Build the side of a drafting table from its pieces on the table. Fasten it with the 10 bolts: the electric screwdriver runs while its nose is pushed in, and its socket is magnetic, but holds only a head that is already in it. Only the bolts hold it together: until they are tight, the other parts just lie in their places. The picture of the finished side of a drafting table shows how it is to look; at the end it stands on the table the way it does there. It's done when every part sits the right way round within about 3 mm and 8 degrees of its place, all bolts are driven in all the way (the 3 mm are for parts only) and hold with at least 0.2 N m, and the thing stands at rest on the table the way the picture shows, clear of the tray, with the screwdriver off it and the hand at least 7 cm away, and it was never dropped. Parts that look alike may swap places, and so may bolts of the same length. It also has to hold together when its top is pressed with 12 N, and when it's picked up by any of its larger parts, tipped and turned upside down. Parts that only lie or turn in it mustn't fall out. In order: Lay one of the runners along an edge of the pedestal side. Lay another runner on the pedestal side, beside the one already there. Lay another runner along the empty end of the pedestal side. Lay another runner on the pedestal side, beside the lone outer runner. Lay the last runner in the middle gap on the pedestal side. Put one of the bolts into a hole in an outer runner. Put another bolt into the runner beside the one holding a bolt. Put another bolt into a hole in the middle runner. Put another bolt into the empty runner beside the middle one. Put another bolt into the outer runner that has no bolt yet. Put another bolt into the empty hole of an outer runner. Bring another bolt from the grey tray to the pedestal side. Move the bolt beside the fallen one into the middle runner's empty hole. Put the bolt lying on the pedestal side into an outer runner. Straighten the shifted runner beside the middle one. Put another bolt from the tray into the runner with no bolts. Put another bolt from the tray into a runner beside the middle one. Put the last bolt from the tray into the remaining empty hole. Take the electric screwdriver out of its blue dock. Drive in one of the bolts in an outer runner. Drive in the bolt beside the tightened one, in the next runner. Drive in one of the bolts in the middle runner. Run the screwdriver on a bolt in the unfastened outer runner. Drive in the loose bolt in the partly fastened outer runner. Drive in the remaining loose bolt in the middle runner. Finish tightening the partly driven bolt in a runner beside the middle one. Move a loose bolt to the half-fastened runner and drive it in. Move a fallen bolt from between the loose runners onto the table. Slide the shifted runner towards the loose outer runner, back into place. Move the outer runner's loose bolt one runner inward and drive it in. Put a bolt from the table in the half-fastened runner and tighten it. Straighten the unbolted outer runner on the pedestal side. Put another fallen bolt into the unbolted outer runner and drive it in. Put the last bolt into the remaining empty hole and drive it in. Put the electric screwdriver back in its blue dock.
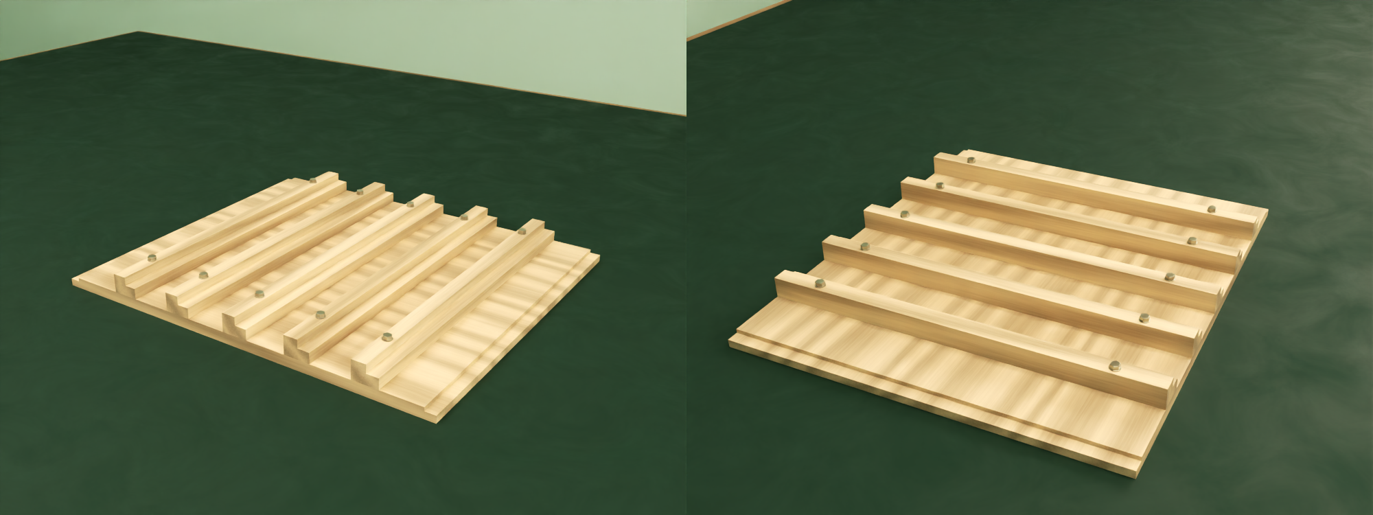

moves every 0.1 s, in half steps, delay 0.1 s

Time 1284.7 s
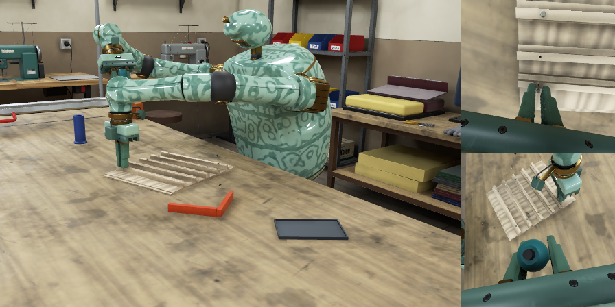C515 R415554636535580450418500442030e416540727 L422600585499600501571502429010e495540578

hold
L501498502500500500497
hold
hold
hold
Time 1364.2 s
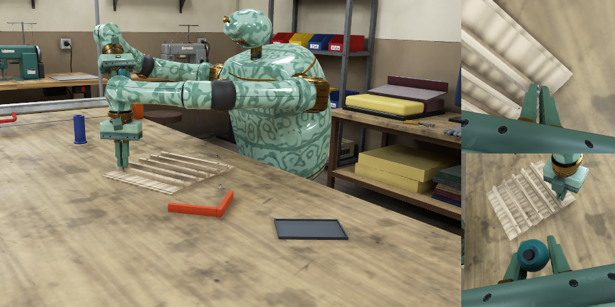C515 R415554636535580450418500442030e416540727 L423600586502600501400502505006e495545577

L501500502500420500500
L501500502500422500500
L501500502500422500500
L501500502500420500500
L501500502501420502500
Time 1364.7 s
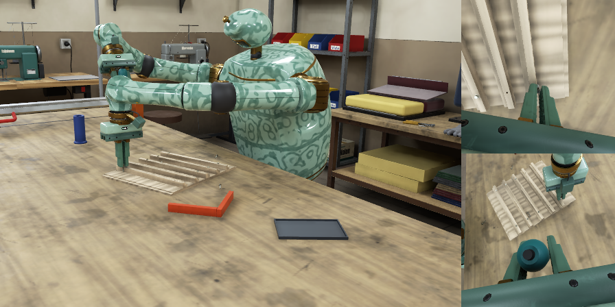C515 R415554636535580450418500442030e416540727 L422600586501600501422502437006e495547577

L501500502501428502500
L501500502503438501500
L501500502502450499500
L501500502500466500500
L501500502500480500500
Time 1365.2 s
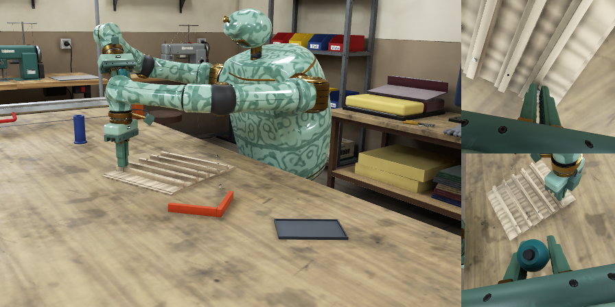C515 R415554636535580450418500442030e416540727 L422600586501600502469502405006e495548577

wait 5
L501498502
hold
L501496502
L501494502
hold
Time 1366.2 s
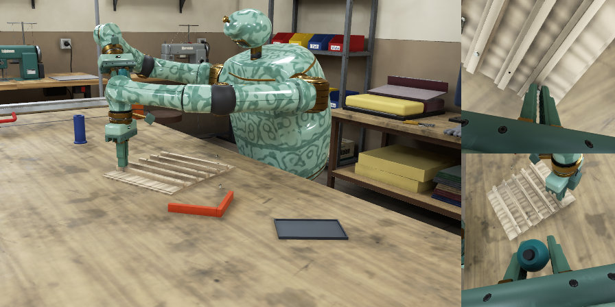C515 R415554636535580450418500442030e416540727 L422600586501600502474502403006e495548577

hold
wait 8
L500498500
L500500500
hold
L503498501500500500508
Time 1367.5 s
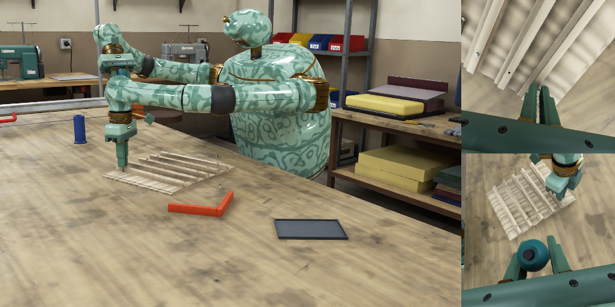C515 R415554636535580450418500442030e416540727 L422600586501600502474502403006e495548577

hold
hold
hold
hold
hold
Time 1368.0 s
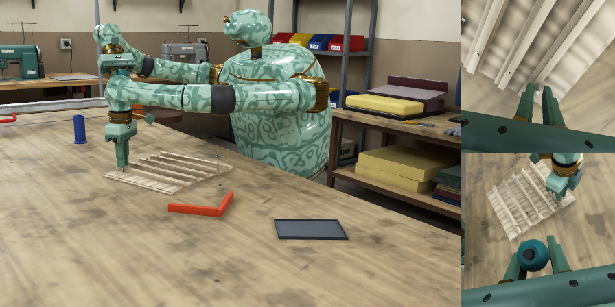C515 R415554636535580450418500442030e416540727 L422600586501600502474502403014e495548577

hold
hold
hold
hold
L501498502498506501500
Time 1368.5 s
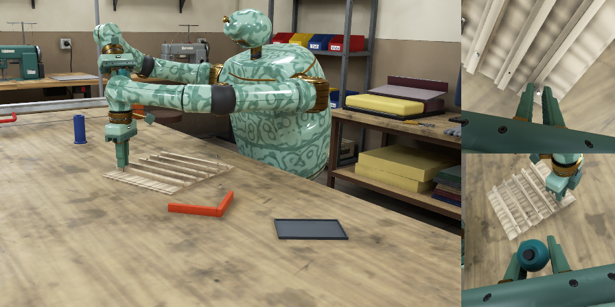C515 R415554636535580450418500442030e416540727 L422600586501600502474502403014e495548577

L501498502498518501500
L500498500500536500500
L500498500501556502500
L501498502501574502500
L503498501500590500500
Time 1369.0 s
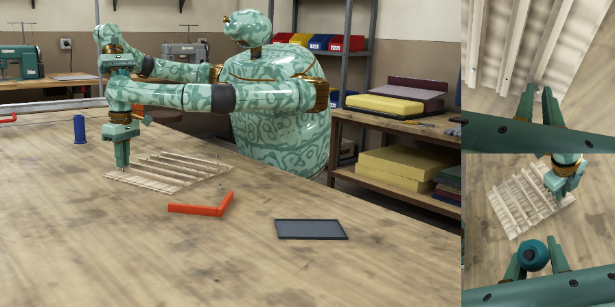C515 R415554636535580450418500442030e416540727 L422600586500600502445502417014e495548577

L503498501500598500500
L501498502500602500500
L500498500500602500500
L501498502500602500500
L503498501500602500500
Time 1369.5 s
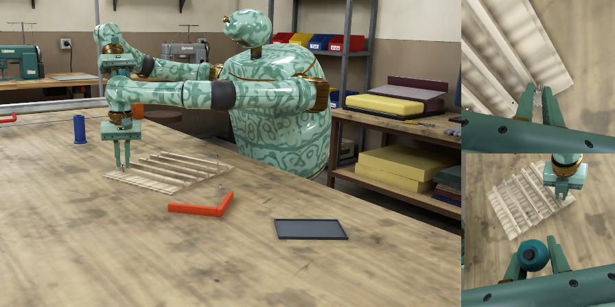C515 R415554636535580450418500442030e416540727 L423600587502600501400502492014e495545577

L503496501500602500500e501500497
L502498499500602500500
L500500500500600500500
L500496500501602502500
L501496502501602502500
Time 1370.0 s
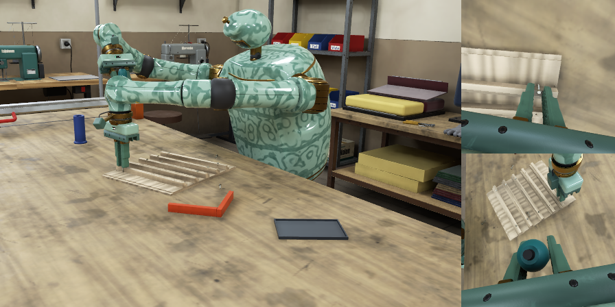C515 R415554636535580450418500442030e416540726 L424600586502600499434502575014e495544577

L502498499500602500500
L501498502500602500500
L501498502500602500500
L503498501501602502500
L503498501501600502500
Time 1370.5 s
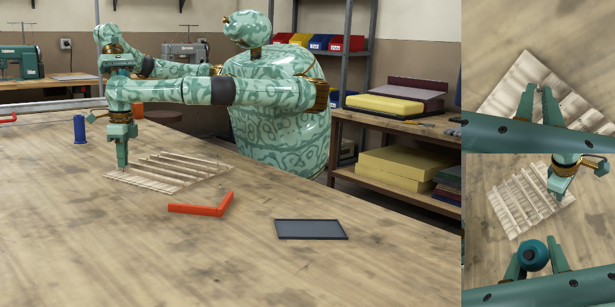C515 R415554636535580450418500442030e416540726 L424600585500600499522501598014e495542577

L502498499500602500500
L501498502500602500500
L501498502500602500500
L501498502500602500500
L501498502500602500500
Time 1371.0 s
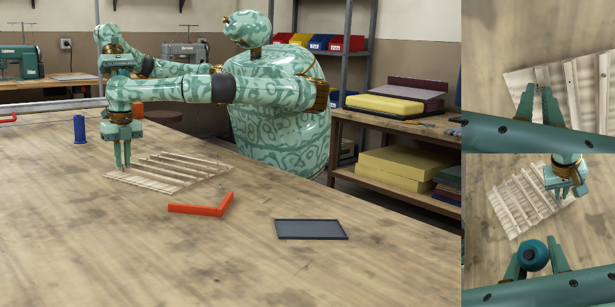C515 R415554636535580450418500442030e416540726 L423600584499600499591501541014e495541577

L503498501500602500500
L502498499500602500500
L502498499500594500500
L501498502500582500500
L501498502500566500500
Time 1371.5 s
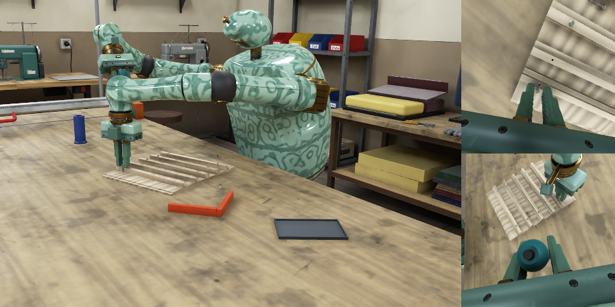C515 R415554636535580450418500442030e416540726 L422600584498600501589502454014e495540578

L501498502500546500500
L503498501500528500500
L503498501500512500500
hold
hold
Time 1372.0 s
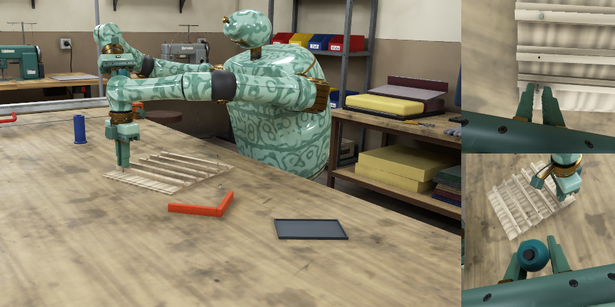C515 R415554636535580450418500442030e416540726 L422600584499600501571502429014e495539577

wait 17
L500498500
L498498501
hold
hold
L502498499500500500496
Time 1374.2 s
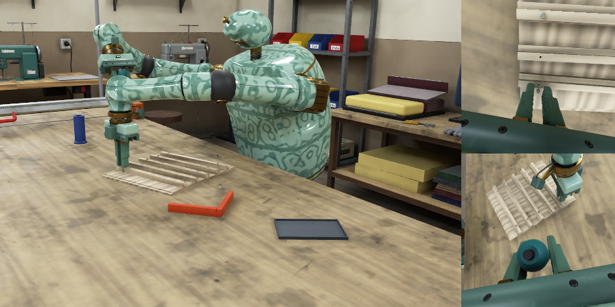C515 R415554636535580450418500442030e416540726 L422600584499600501571502429014e495539578

hold
L501498502500500500496
L501498502500500500497
L501498502500500500497
hold
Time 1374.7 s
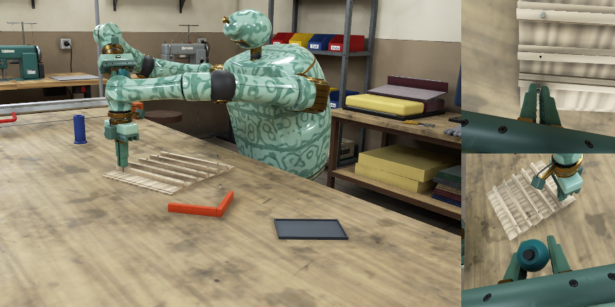C515 R415554636535580450418500442030e416540726 L421600584499600501571502429006e495539578

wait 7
L503498501501496502500
L503498501501486502500
L502498499500472500500
L500498500500456500500
L501498502500442500500
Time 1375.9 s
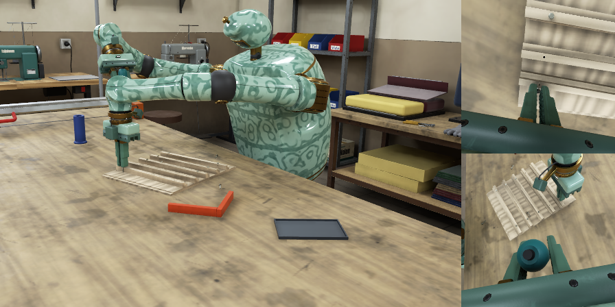C515 R415554636535580450418500442030e416540727 L422600584498600501580502440006e495540578

L501498502500430500500
L501498502500424500500
L501498502500422500500
L503498501500422500500
L503498501500422500500
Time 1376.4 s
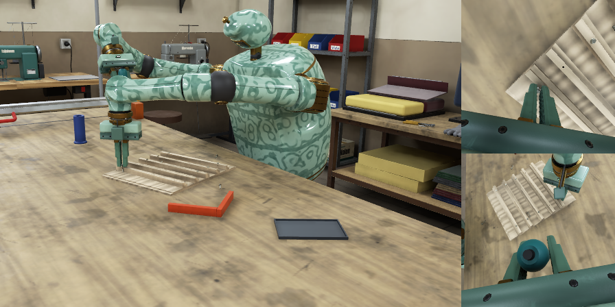C515 R415554636535580450418500442030e416540726 L422600584498600500600502502006e495540578

L501498502500420500500
L501498502500420500500e501510497
L501498502500422500500
L503500501500422500500
L502500499500420500500
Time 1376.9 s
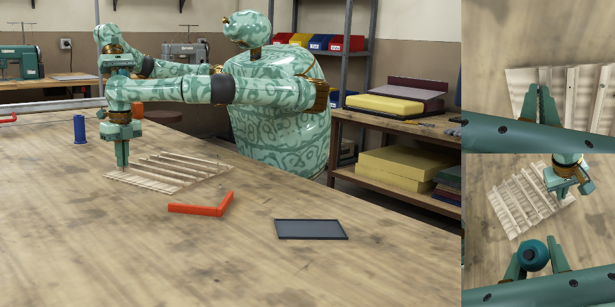C515 R415554636535580450418500442030e416541726 L423600584499600499573501568006e495541578

L503500501500420500500
L501500502498422501500
L501500502498422501500
L500500500500420500500
L500500500500422500500
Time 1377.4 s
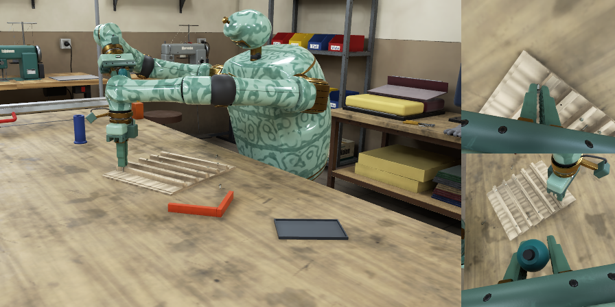C515 R415554636535580450418500442030e416541726 L424600585500600498509502600006e495542577

L501500502500422500500
L500500500500422500500
L500500500500420500500
L501500502498420501500
L503500501498422501500
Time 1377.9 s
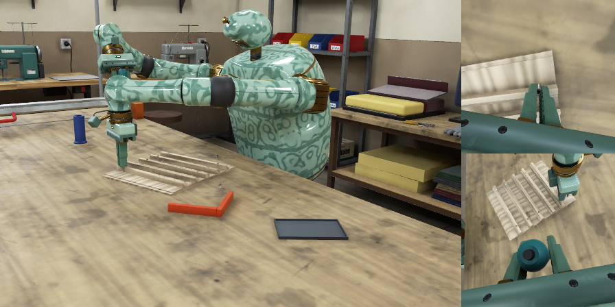C515 R415554636535580450418500442030e416541726 L424600586502600499440502580006e495543578

L503500501500422500500
L503500501500422500500
L501500502500420500500
L501500502500420500500
L500500500500422500500e499514503
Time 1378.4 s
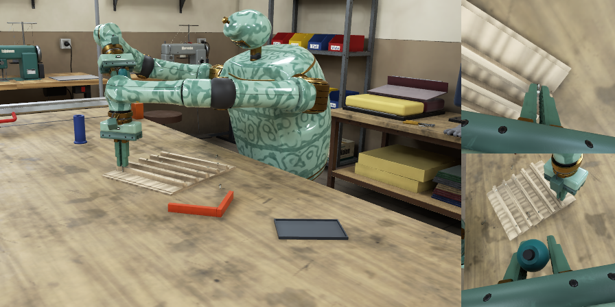C515 R415554636535580450418500442030e416541726 L423600587502600500402502521006e495544577

L501500502500422500500
L501500502500420500500
L501500502500420500500
L501500502500422500500
L502500499500422500500
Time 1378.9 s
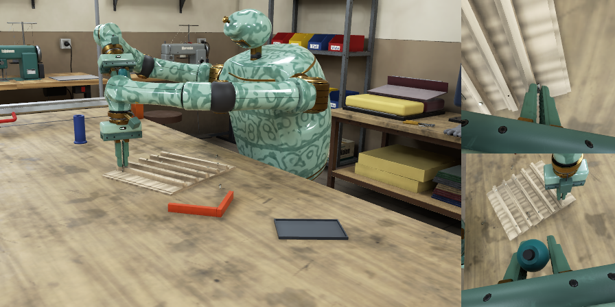C515 R415554636535580450418500442030e416540727 L422600587502600502413502450006e495546577

L502500499500422500500
L502500499500426500500
L501500502500436500500
L501500502500448500500
L501500502500464500500
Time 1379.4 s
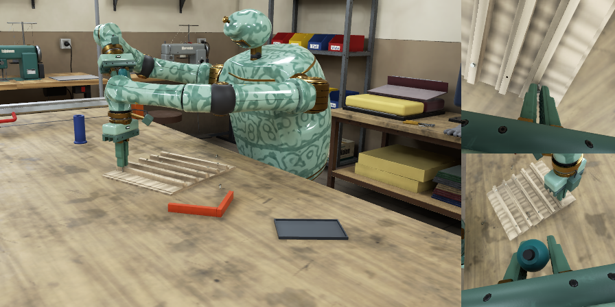C515 R415554636535580450418500442030e416540727 L422600586501600502461502408006e495548577

L501500502500480500500
L501500502500492500500
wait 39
L502498499
hold
L501496502
L501494502
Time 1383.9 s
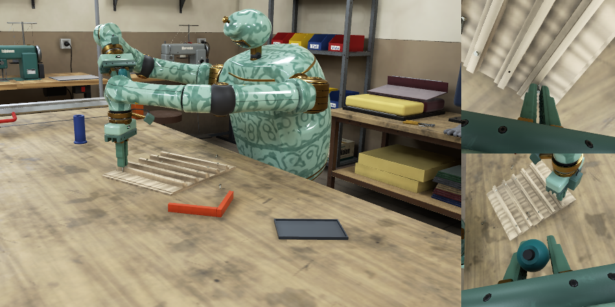C515 R415554636535580450418500442030e416540727 L421600586500600502474502404006e495548577

hold
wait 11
L501496502
hold
L503496501
hold
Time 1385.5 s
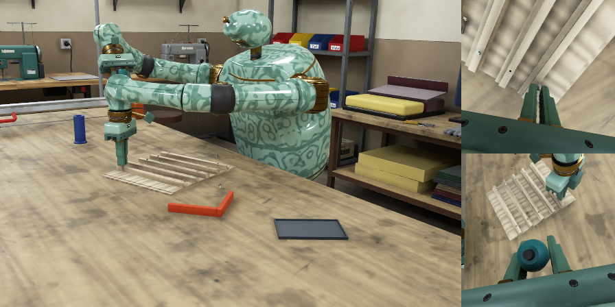C515 R415554636535580450418500442030e416540727 L421599586500600502474502404006e495548577

hold
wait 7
L501496502
hold
L501494502
L502492499
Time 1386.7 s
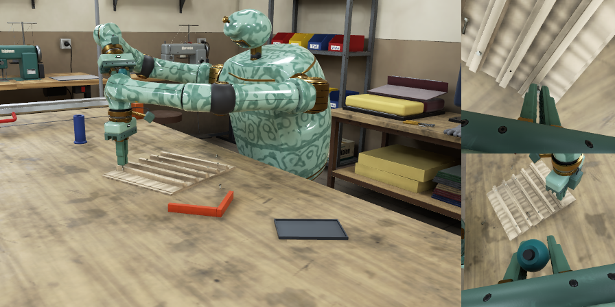C515 R415554636535580450418500442030e416540727 L421598586500600502474502404006e495548577

L502488499
L502486499
L501482502
L501480502
L501482502
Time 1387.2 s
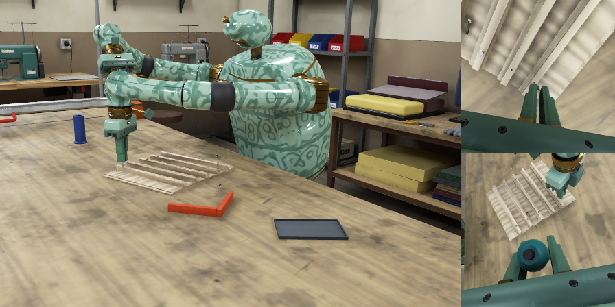C515 R415554636535580450418500442030e416540727 L421596586500600502474502404006e495546577

L501488502
L501492502
hold
hold
hold
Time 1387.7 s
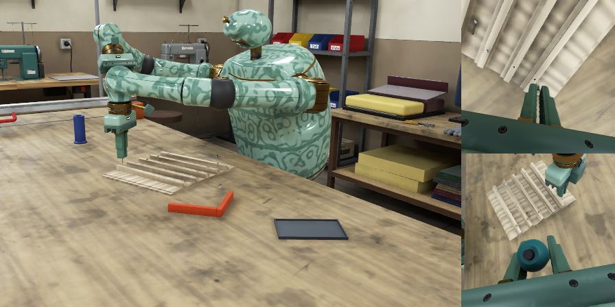C515 R415554636535580450418500442030e416540727 L421593586500600502474502404006e495544578

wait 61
L502496499500502500500
L502492499500506500500
L503488501498516501500
L502486503498528501500
L504486502500542500500
L504486502500554500500
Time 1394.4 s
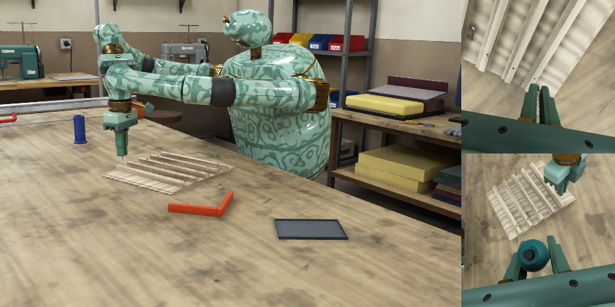C515 R415554636535580450418500442030e416540727 L422591586500600502463502407006e495543577

L502486503500562500500
L502488503498566501500
L503490505498568501500
L505490504500568500500
L504490507500568500500
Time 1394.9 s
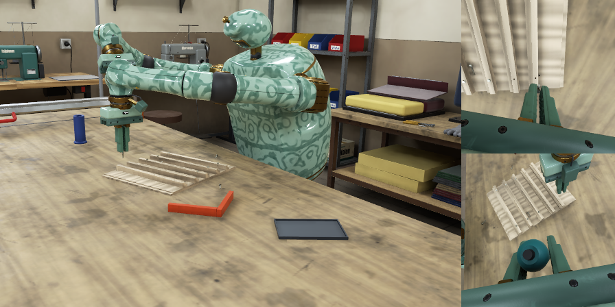C515 R415554636535580450418500442030e416540727 L423589587501600501419501441006e495540577

L504492507498570501500
L506494508498570501500
L507494507500568500500
L507492507500568500500
L507494507498568501500
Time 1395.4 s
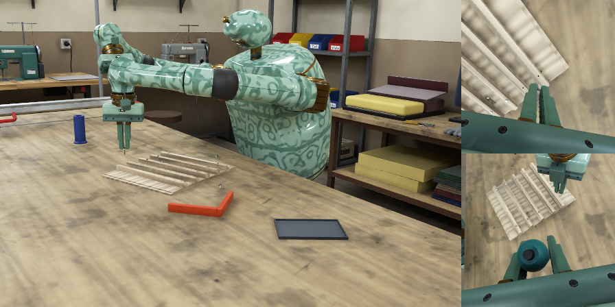C515 R415554636535580450418500442030e416540727 L425587589501600500400501501006e496537576

L507494507498568501500
L508496509499568498500
L507496510499568498500
L507496510498568501500
L507498510498570501500
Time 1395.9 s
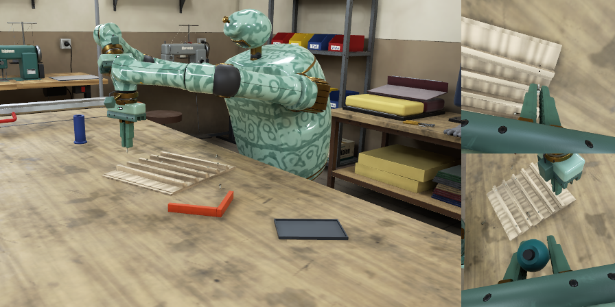C515 R415554636535580450418500442030e416540727 L427586591500600499420501560006e497535575

L508500509500570500500
L507500510497568499500
L507498507498568501500
L507500510498568501500e504502495
L506500508497568499500
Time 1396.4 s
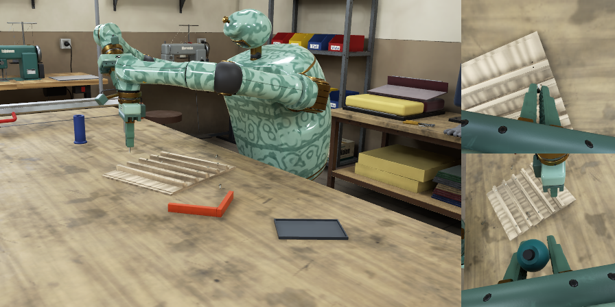C515 R415554636535580450418500442030e416540727 L429586592498600497471502596006e499533574

L506502508497568499500
L507504507499568498500
L507504507499568498500
L507502507497570499500
L506502506498570501500
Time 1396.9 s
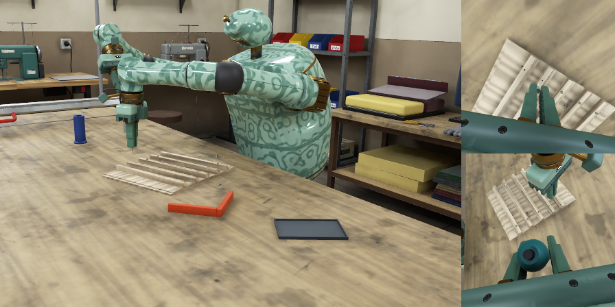C515 R415554636535580450418500442030e416540727 L430587593497600497533504594006e499533573

L503504505498568501500
L505506504497568499500
L504506507497568499500
L503508505497566499500
L504508502497564499500
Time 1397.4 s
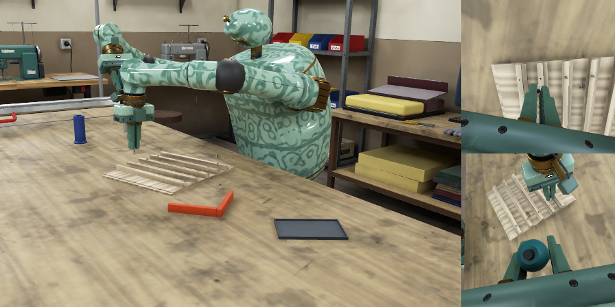C515 R415554636535580450418500442030e416540727 L430589594495600497582506556006e500532572

L504510502497556499500
L502512503497546499500
L501512502499532498500
L501510502500520500500
L503508501500510500500
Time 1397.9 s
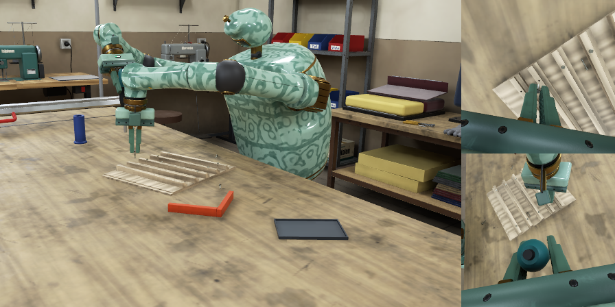C515 R415554636535580450418500442030e416540727 L430592594494600498599506513006e500533572

L503504501
hold
hold
hold
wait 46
L501502502
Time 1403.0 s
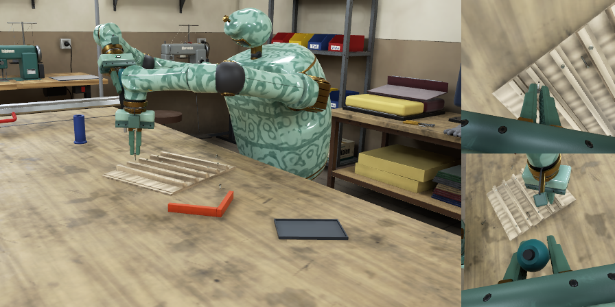C515 R415554636535580450418500442030e416540727 L430594594494600498599506509006e500533572

L501504502
L503506501
L502506499
L502506499
L501504502
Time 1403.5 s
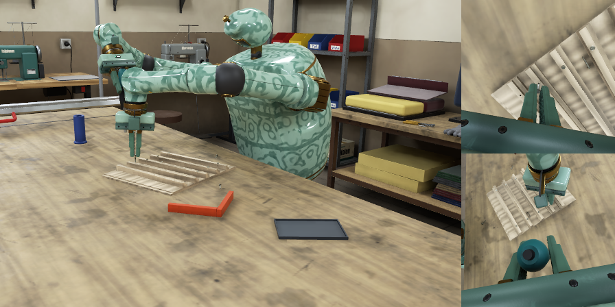C515 R415554636535580450418500442030e416540727 L430595594494600498599506509006e500534572

L501502502
L503502501
hold
L502502499
L500502500
hold
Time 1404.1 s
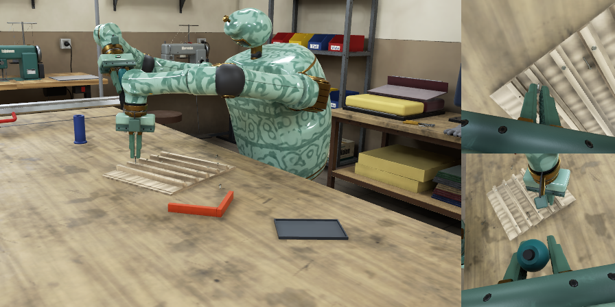C515 R415554636535580450418500442030e416540727 L430596594494600498599506509006e500535571

L501504502
hold
hold
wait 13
L501502504
hold
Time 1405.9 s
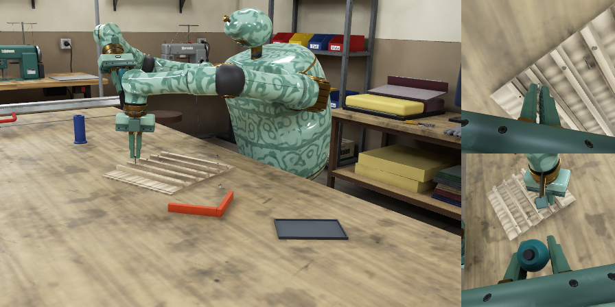C515 R416554636535580450418500442030e416540727 L430596594494600498599506509006e500535572

L501504502
hold
hold
L502498499
hold
hold
